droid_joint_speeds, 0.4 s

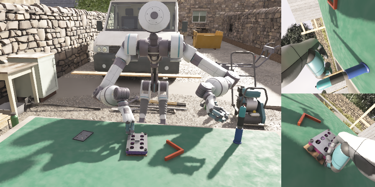R joints 62 26 -35 100 30 -73 17, 794 -88 36, 5 2 -100, 93 37 5, 1, tips 24 41 133, 27 70 136, 9 54 89. L joints 52 61 -36 116 -6 -64 -2, 763 474 157, 46 81 -36, -86 50 2, 7, tips 24 -39 134, 26 -78 136, 9 -54 93. Torso joints 422. Base. Camera 1922 126 689, -94 -12 -33, -13 99 0

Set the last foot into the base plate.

[-0.01, 0.00, 0.00, -0.01, -0.01, 0.02, 0.00, 1.00, 0.000, 0.000, 0.000, 0.000, 0.000, 0.000, 0.000, 0.000, 0.000, 0.00, 0.00, 0.00, 0.00, 0.00, 0.00, 0.00, 0.94, 0.000, 0.000, 0.000, 0.000, 0.000, 0.000, 0.000, 0.000, 0.000, 0.000, 0.000, 0.000, 0.000]
